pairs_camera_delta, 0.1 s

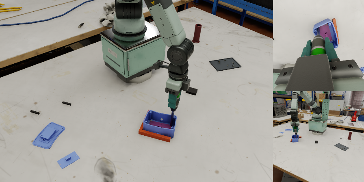R 145 40 980, 0 76 65, -46 57 -67, 35. Camera 816, 0 -76 -65

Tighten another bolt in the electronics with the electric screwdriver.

position x=+0 y=+6 z=+6 rotation rx=-0.1 ry=+0.1 rz=-0.2 grip=-35
